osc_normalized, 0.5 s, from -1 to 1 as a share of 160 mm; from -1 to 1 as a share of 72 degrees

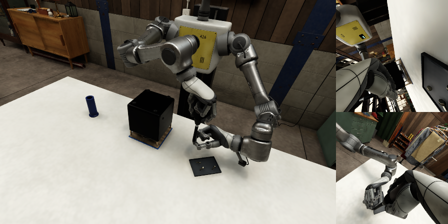R 634 201 223, 0 1 -100, 6 100 1, 27, tips 15 27 134, 26 70 136, 6 70 136, -12 47 60. L 633 204 82, 55 -79 -27, 82 58 -4, 0, tips 19 -45 122, 19 -57 123, 7 -48 70, -11 -46 62. Base. Camera 1117 276 599, -73 -30 -62, -43 90 7

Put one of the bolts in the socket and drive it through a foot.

[-0.012, 0.001, -0.005, 0.001, 0.000, -0.040, 0.77, -0.006, 0.000, 0.000, 0.000, 0.000, 0.000, 0.000, 0.000, 0.000, 0.000, 0.000, 0.000, 0.000, 0.000, 0.000, 0.000, 0.000, 0.000, 0.99, 0.000, 0.000, 0.000, 0.000, 0.000, 0.000, 0.000, 0.000, 0.000, 0.000, 0.000, 0.000, 0.000, 0.000, 0.000]
